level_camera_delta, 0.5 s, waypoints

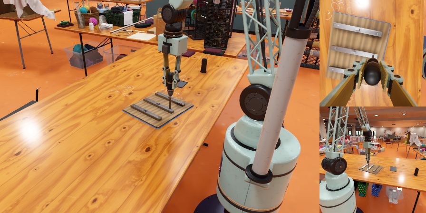R 62 545 1183, -1 100 1, 78 1 -62, 35. Base. Camera 728, 0 50 87, 100 -1 0

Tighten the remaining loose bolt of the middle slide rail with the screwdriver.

R500504500500500499465
